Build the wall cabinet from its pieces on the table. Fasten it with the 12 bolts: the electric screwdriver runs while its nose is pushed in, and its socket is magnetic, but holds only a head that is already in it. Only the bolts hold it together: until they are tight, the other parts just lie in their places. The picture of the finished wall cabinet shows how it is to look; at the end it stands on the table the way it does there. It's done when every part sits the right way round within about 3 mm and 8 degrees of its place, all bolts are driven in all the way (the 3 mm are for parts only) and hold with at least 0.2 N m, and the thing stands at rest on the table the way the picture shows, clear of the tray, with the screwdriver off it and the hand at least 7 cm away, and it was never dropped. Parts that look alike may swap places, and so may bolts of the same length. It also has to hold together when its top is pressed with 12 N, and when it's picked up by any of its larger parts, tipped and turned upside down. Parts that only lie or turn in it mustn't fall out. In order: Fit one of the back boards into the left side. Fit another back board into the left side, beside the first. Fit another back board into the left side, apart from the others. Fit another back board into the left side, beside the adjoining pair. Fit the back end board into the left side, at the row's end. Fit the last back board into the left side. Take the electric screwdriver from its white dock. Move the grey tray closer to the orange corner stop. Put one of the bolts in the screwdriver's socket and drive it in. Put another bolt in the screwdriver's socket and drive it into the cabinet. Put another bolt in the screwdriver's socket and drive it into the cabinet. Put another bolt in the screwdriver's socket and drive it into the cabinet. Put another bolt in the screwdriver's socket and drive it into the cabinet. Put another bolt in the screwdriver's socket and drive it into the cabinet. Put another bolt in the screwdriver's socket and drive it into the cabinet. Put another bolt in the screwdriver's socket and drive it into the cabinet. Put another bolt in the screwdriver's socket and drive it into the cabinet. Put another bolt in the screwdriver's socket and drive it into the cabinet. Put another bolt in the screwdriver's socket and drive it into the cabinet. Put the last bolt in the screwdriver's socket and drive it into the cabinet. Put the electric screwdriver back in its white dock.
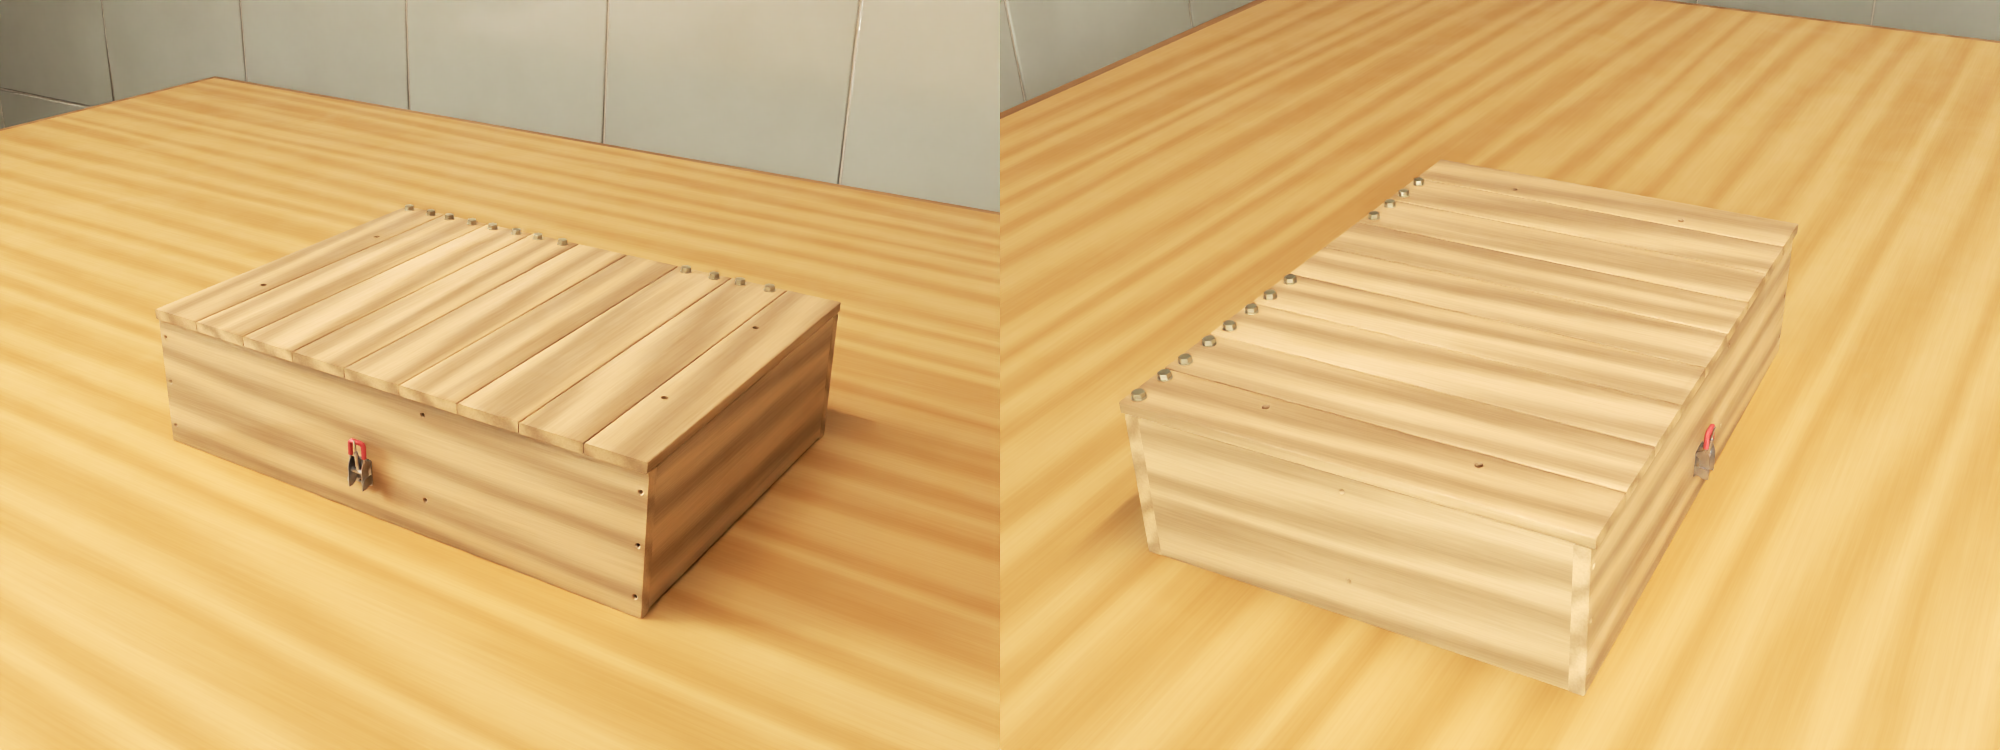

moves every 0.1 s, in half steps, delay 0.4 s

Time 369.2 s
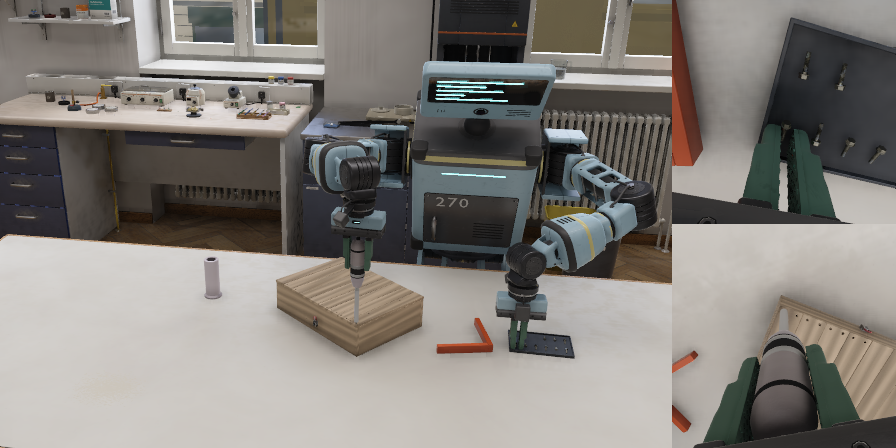C522 R515672604500600500404500527033e496629677 L611726610499600494599500483007e680648640

L500504500500500500497
hold
hold
hold
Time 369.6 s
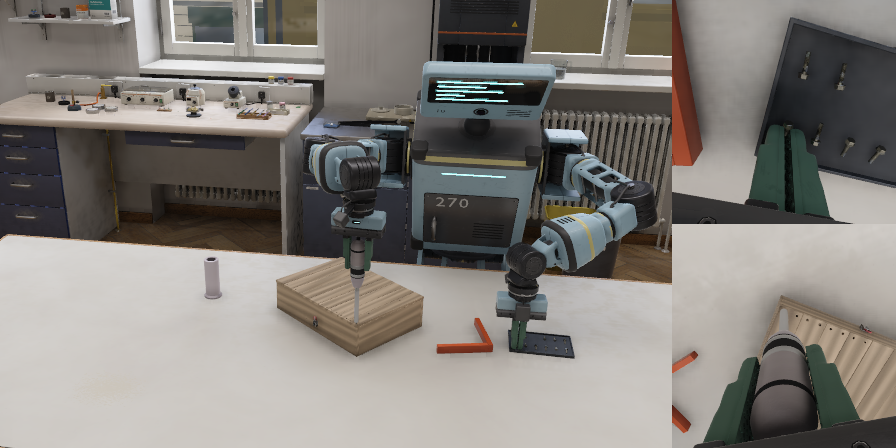C522 R515672604500600499404500527033e496630677 L611726610499600494599500483002e680648640

hold
hold
hold
hold
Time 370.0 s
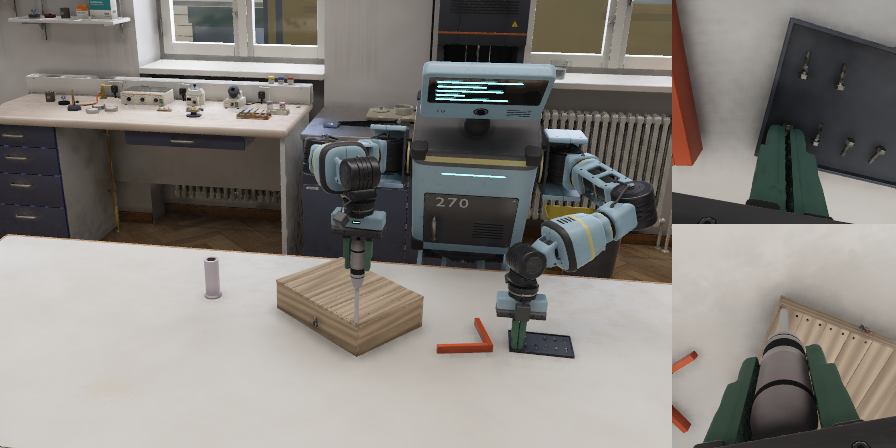C522 R515672604500600499404500527033e496630677 L611726610499600493599500483002e680648640

hold
hold
hold
hold
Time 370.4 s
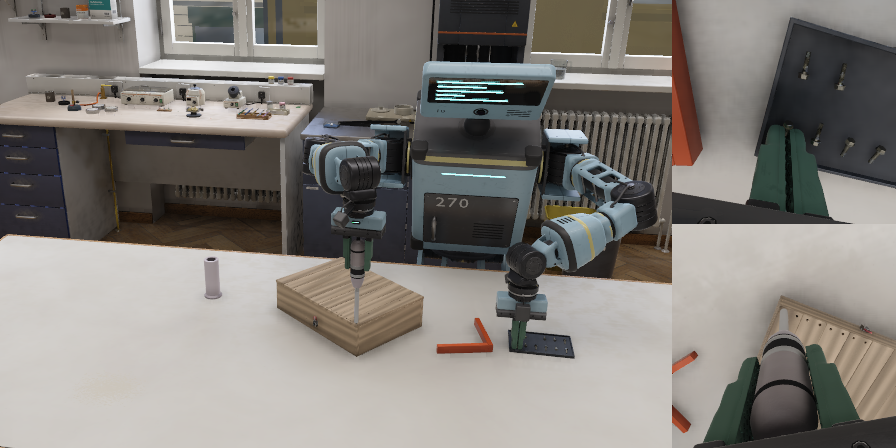C522 R515672604500600499404500527033e496630677 L611726610499600493599500483002e680648640

hold
hold
hold
hold
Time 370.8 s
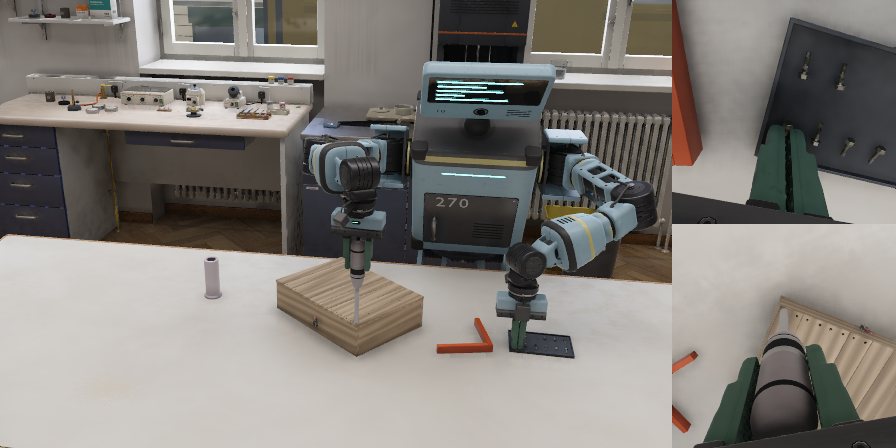C522 R515672604500600499404500527033e496630677 L611726610499600493599500483002e680648640

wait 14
L500498500
L500490500501500502500
R500510500 L494476500503492510500
L484466500507484519500
R498510501 L462464506515472531500
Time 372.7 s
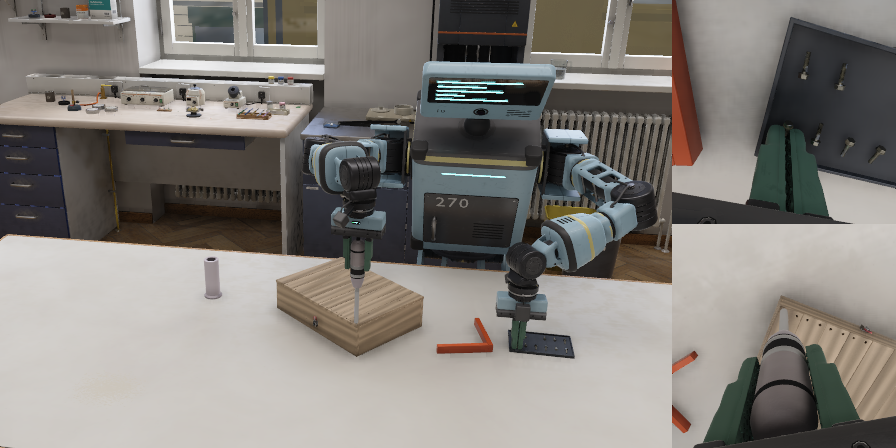C522 R515672604500600499404500527033e496630677 L611726610499600493599500484002e680648640

L437464513522460542500
L414468518527454544500
R500510500 L398468520531454543500e486524496
L390468524534456540500
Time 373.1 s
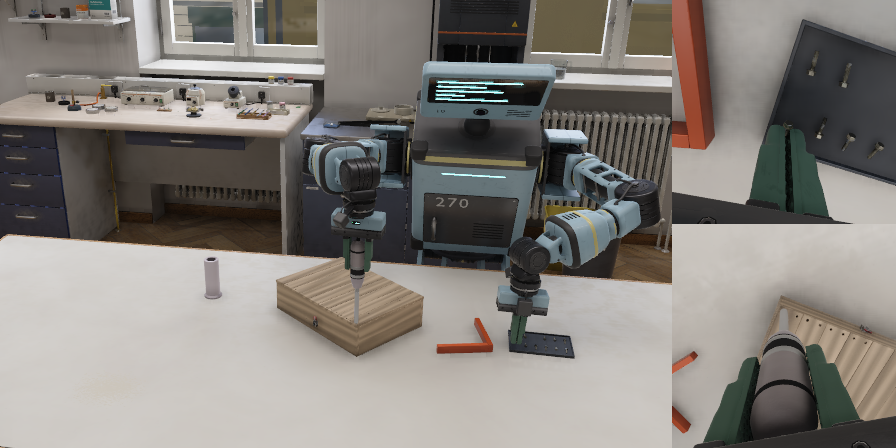C522 R515672604500600499404500527033e496630677 L610722611492600496599507489002e683647640

L390466524537456535500
R500508500 L390466522538458533500
R500512500 L391472520542460530500
L391472520542462526500e444524499
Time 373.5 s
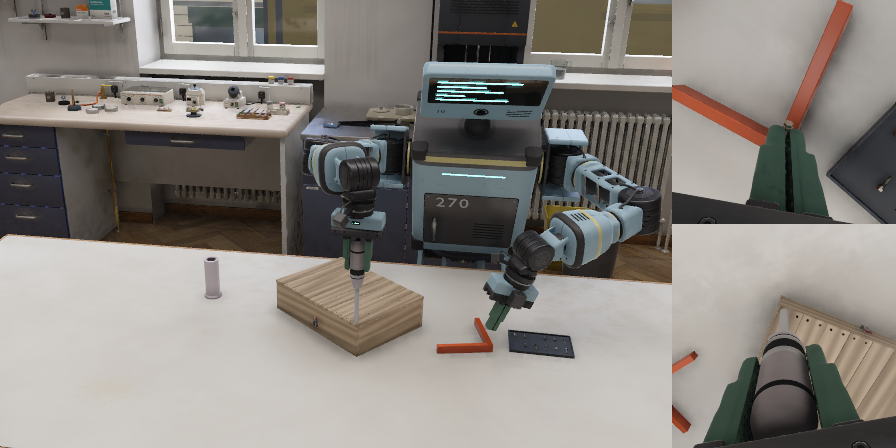C522 R515673604500600499404500527033e495630677 L592715614461592507590536525002e683651640

L394470521543464521500
L392468522545466519500
L398474520546468514500
L413478514545470512500
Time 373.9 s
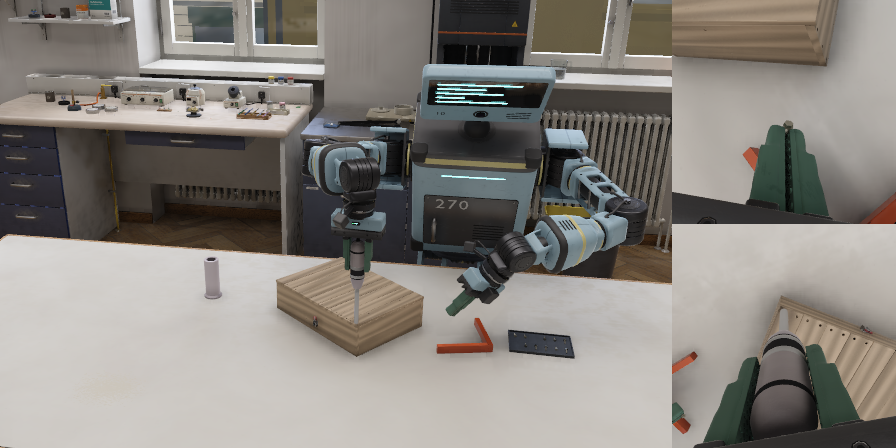C522 R515673604500600499404500527033e495631677 L569707619437576516566542562002e674658639

L432490511542474509500
L460506507533480505500
L482516503521488502500
L496518501511494501500
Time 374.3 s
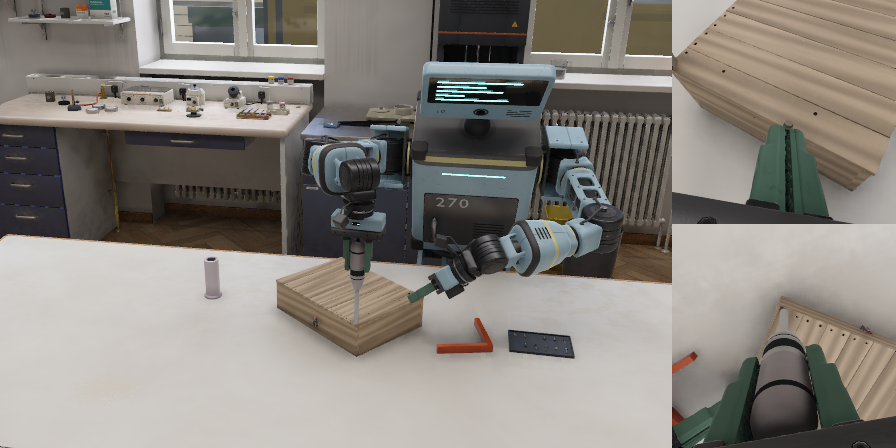C522 R515673604500600499404500527033e495630677 L546701624423561521542523588002e660662640

L501514502504498501500
L502508499
hold
hold
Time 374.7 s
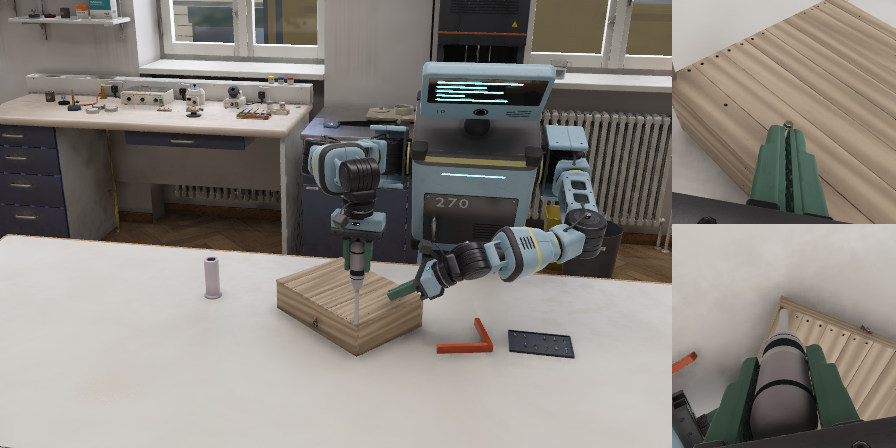C522 R515673604500600499404500527033e495630677 L536701626418552523527501596002e653667642

hold
hold
L500502500
L500506500
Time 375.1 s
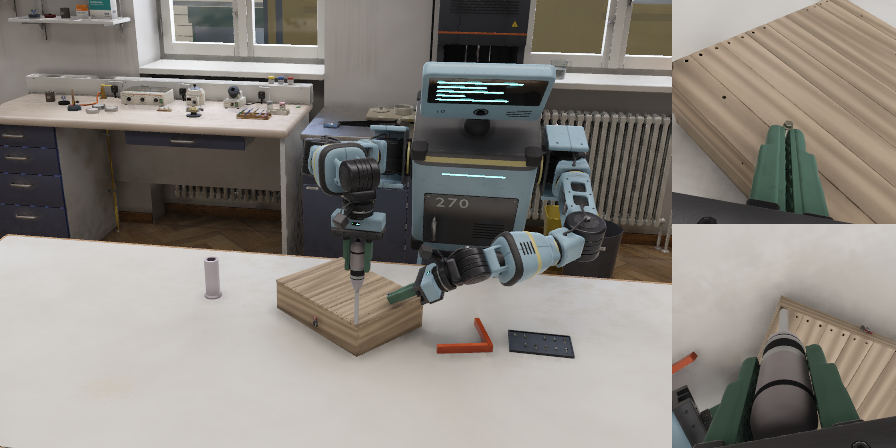C522 R515673604500600499404500527033e495630677 L536703626417551523526499596002e653668642

L500510500
L500510500
L500510500
L501510498
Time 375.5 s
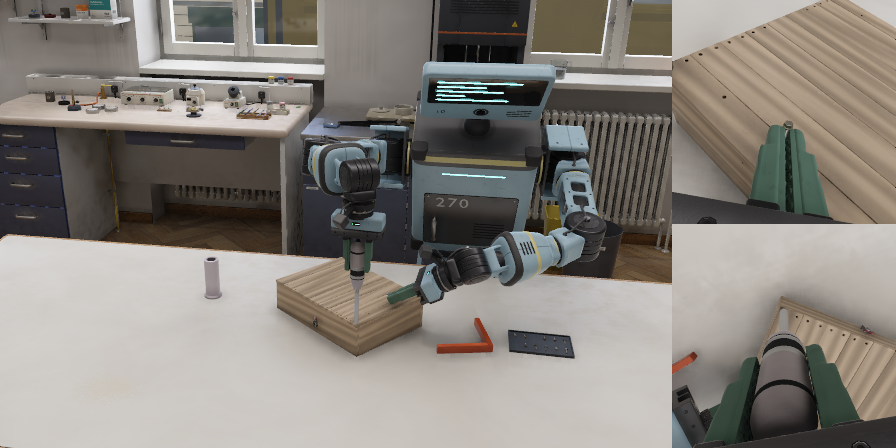C522 R515673604500600499403500526033e495630677 L536703626417551523526499596002e653668642

L502510499
hold
hold
hold
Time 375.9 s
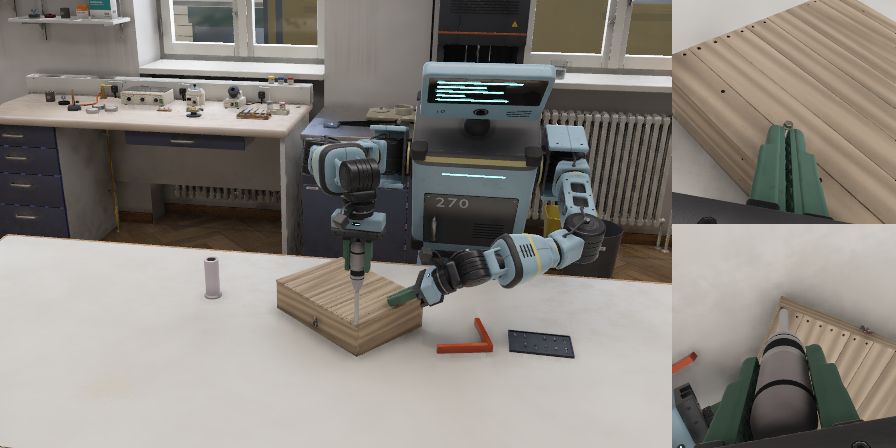C522 R515673604500600499404500527033e495630677 L536704626417551523526499596002e653669642

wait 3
R498498501
R498486501
R498480501
R498474501
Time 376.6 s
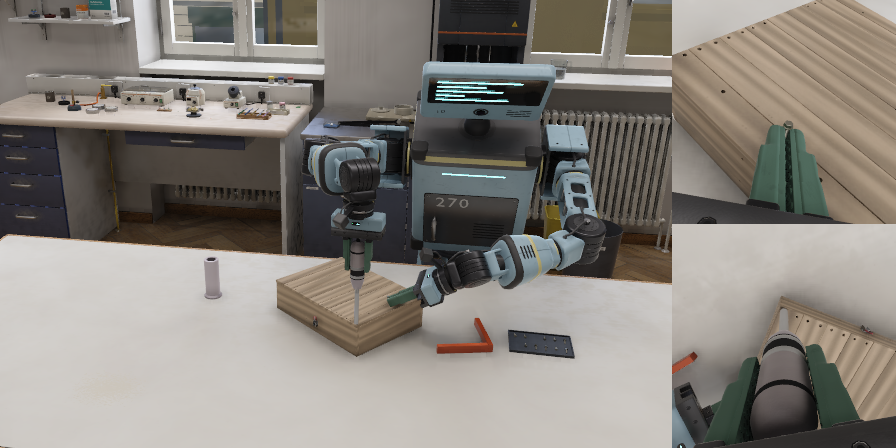C522 R515673604500600499404500527033e495630677 L536705626416550523526500596002e653670642

R502474499 L502508499
R506468500 L502504499
R525462508 L502498499500500500500
R546462516 L504492499501500504500
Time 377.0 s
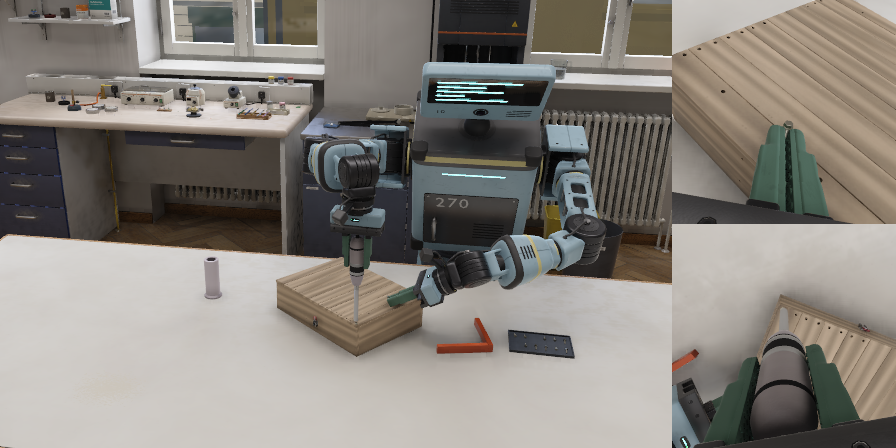C522 R515670604500600500404500527033e496629677 L536705626417550523526499596002e653670642

R571466524 L513482496503500512500
R587470530 L529476494506500521500
R594472532 L550476486507500527500
R594470532 L569476479508500529500e570544514
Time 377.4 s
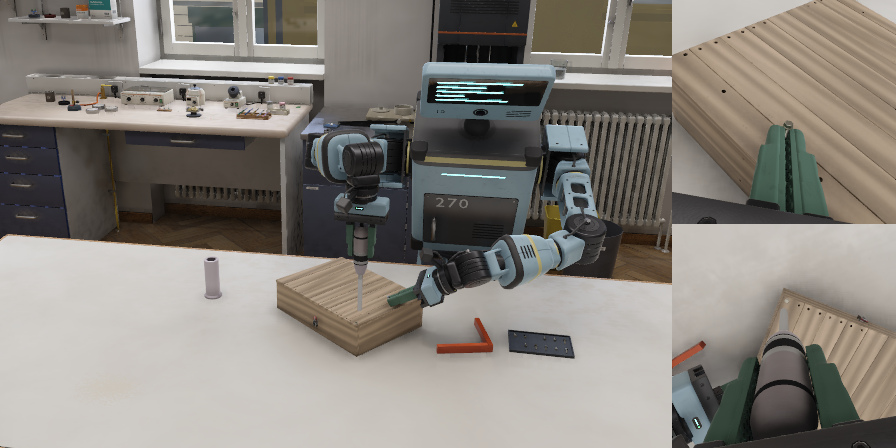C522 R519663605500600500404500527033e497626677 L536704626416550523526499596002e653670642

R595468534 L577476477507500527500
R591468535 L577474477507500527500
R581474531e533476493 L561480481506502523500
R572482526501498498500 L542488486504500515500
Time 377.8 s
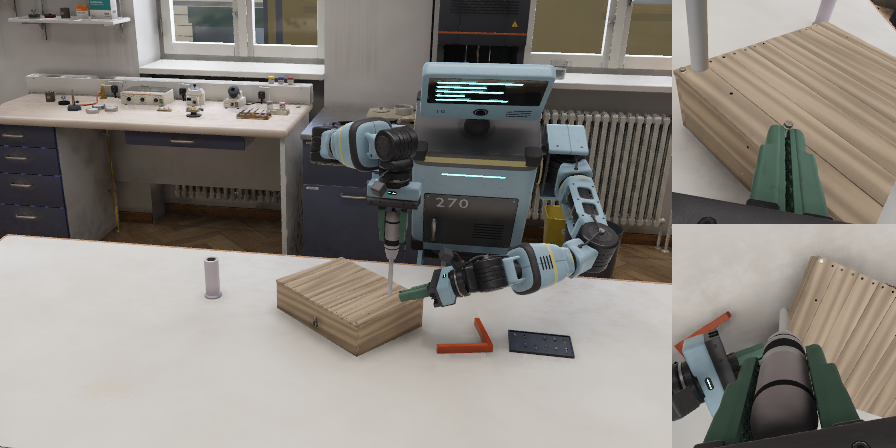C522 R537657611500600500404500527033e500622677 L545699624410535525526499597002e661676643

R548490516 L521494492502500508500
R523498508 L508498498
R507504502
L498500501
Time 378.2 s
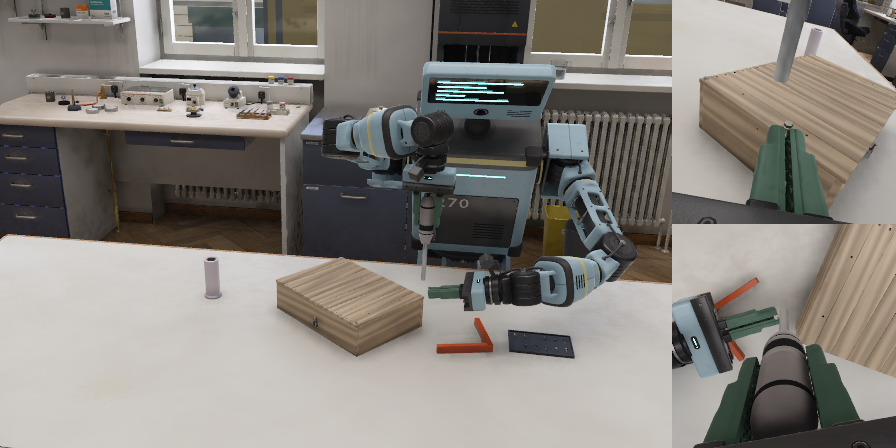C522 R556651618500600500404500526033e507617675 L559695619405517526526500596002e675684647

R500502500
hold
hold
hold
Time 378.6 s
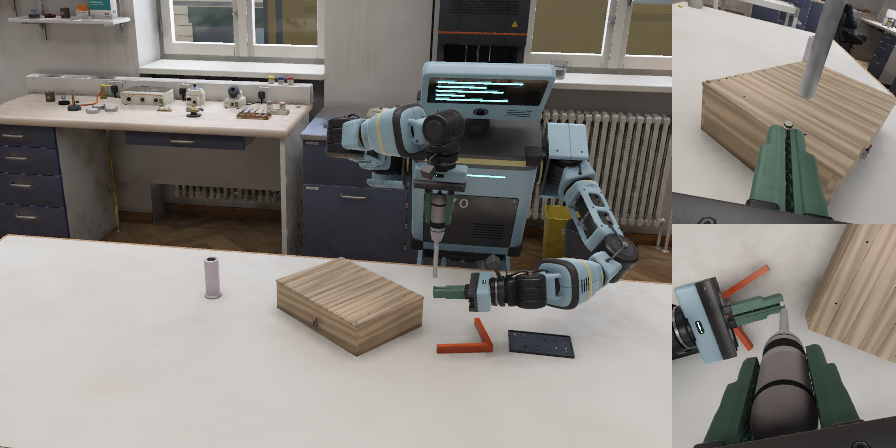C522 R561651620501600500403501526033e510616674 L561694618405515526526499597002e676686648

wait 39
R499502498
R499510496
R499518496
R498518494
R499516496
